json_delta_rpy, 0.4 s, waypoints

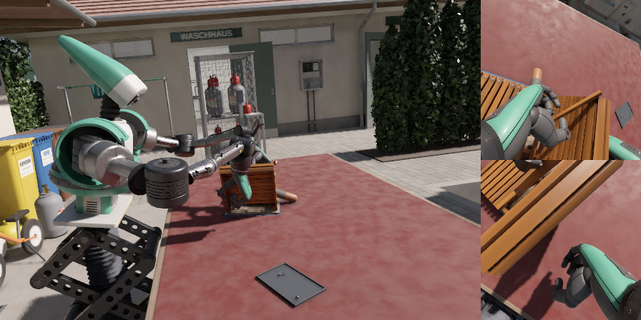R 420 -99 97, -71 22 -67, 70 11 -71, 13, tips 17 27 106, 17 66 107, 6 44 74, -10 41 66, -21 39 59. L 572 22 142, -30 -83 -48, -79 -6 61, 12, tips 17 -28 106, 17 -66 107, 6 -43 74, -9 -40 66, -21 -39 59. Base. Camera 359 -1144 481, 12 97 -22, 99 -14 -9

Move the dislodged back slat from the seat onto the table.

{"right": {"thumb": {"thumb_x": -0.6, "thumb_y": 0.2, "thumb_z": -0.4}, "index": {"index_x": -0.3, "index_y": 0.1, "index_z": 0.0}, "middle": {"middle_x": 0.0, "middle_y": 0.0, "middle_z": -0.3}, "ring": {"ring_x": -0.1, "ring_y": -0.7, "ring_z": -0.3}, "little": {"little_x": 0.3, "little_y": 0.1, "little_z": -0.3}}, "left": {"position": {"x": -1.3, "y": -2.9, "z": -2.1}, "grip": 0.13, "thumb": {"thumb_x": -0.1, "thumb_y": 0.2, "thumb_z": 0.1}, "index": {"index_x": -0.2, "index_y": -0.1, "index_z": 0.0}, "middle": {"middle_x": -0.1, "middle_y": -0.1, "middle_z": -0.2}, "ring": {"ring_x": 0.0, "ring_y": 0.0, "ring_z": 0.1}, "little": {"little_x": 0.6, "little_y": 0.3, "little_z": -0.2}}, "base": {"forward": 0.0, "left": 0.3, "turn_left": 0.0}}
